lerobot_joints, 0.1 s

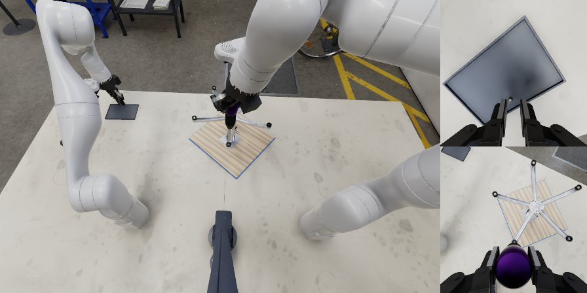R joints 26 -3 -38 95 11 69 142, 275 -6 1164, 33 19 -93, 47 -88 -2, 36. L joints -11 54 26 75 -29 61 -103, 592 539 806, -1 -10 -100, 55 83 -9, 17. Camera -93 4 1570, 51 3 -86, 6 -100 0
{"right_j1.pos": 25.6, "right_j2.pos": -3.3, "right_j3.pos": -37.6, "right_j4.pos": 95.4, "right_j5.pos": 10.7, "right_j6.pos": 68.8, "right_j7.pos": 142.3, "right_grip.pos": 42, "left_j1.pos": -11.1, "left_j2.pos": 54.2, "left_j3.pos": 25.5, "left_j4.pos": 74.8, "left_j5.pos": -29.1, "left_j6.pos": 60.6, "left_j7.pos": -103.0, "left_grip.pos": 20}

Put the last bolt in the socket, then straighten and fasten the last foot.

{"right_j1.pos": 25.5, "right_j2.pos": -3.4, "right_j3.pos": -37.6, "right_j4.pos": 95.3, "right_j5.pos": 10.6, "right_j6.pos": 68.8, "right_j7.pos": 142.4, "right_grip.pos": 31, "left_j1.pos": -7.1, "left_j2.pos": 54.3, "left_j3.pos": 29.8, "left_j4.pos": 77.2, "left_j5.pos": -30.3, "left_j6.pos": 57.3, "left_j7.pos": -113.8, "left_grip.pos": 20}
